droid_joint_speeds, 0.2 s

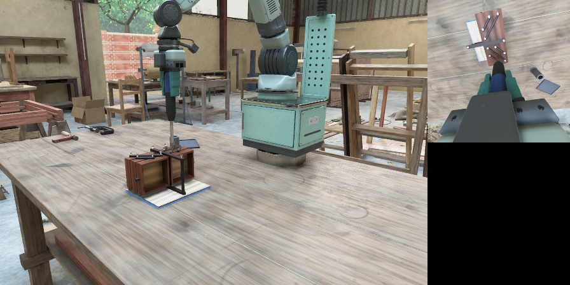R joints -6 25 -22 107 12 50 -24, 442 -119 293, 1 1 -100, 2 -100 -1, 31. Camera 1030 668 389, -68 -69 -26, -71 70 -1

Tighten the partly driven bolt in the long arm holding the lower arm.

[0.14, -0.10, -0.03, 0.17, -0.02, -0.07, -0.18, 1.00]
